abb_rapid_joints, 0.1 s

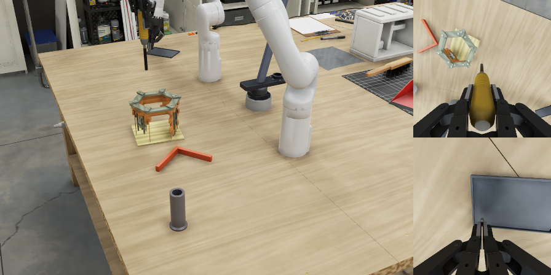R joints -86 41 -5 107 -20 38 -37, 193 -733 42, 25 11 -96, -69 72 -10, 1. L joints 51 34 5 49 -3 98 -64, 419 -84 371, 0 -1 -100, 30 -96 1, 30. Camera 864 1395 827, -36 -78 -51, -91 42 0
T_ROB_R: MoveAbsJ [-86.3,40.8,-4.9,107.4,-19.9,38.2,-37.0], vmax, fine, tool0;
T_ROB_R: g_MoveTo 1.5;
T_ROB_L: MoveAbsJ [51.0,33.5,5.1,48.5,-3.2,97.5,-64.4], vmax, fine, tool0;
T_ROB_L: g_MoveTo 29.7;

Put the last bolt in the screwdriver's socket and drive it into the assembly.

T_ROB_R: MoveAbsJ [-86.8,36.6,-5.4,107.3,-17.5,43.9,-34.1], vmax, fine, tool0;
T_ROB_R: g_MoveTo 0.0;
T_ROB_L: MoveAbsJ [51.0,33.6,5.1,48.3,-3.2,97.6,-64.4], vmax, fine, tool0;
T_ROB_L: g_MoveTo 0.0;
